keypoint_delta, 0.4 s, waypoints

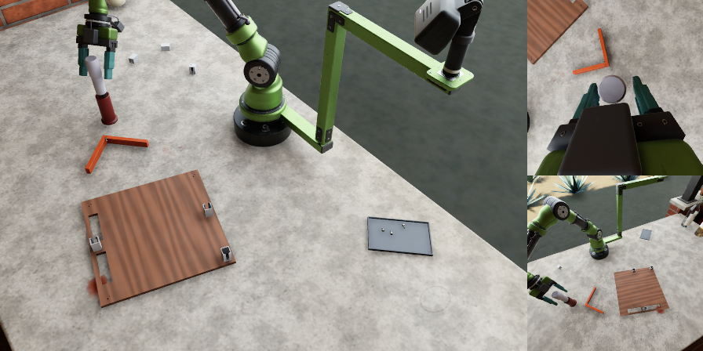R -462 804 1117, -12 82 -56, -98 0 21, 62. Camera 970, 0 74 68, 100 0 0

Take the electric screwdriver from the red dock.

R497507482
